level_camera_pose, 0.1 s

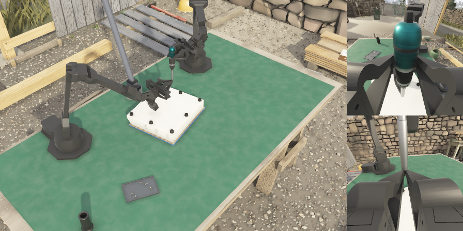R -25 1079 1432, 70 10 71, 71 0 -70, 2. L -22 933 1434, -78 24 -58, -60 -1 80, 31. Camera 1271, -1 67 74, 100 1 0
R494770608570510571571500430002 L494733609422524442440499580031

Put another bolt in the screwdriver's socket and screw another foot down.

R494770608570510571571500430000 L495734608422524442440499580027
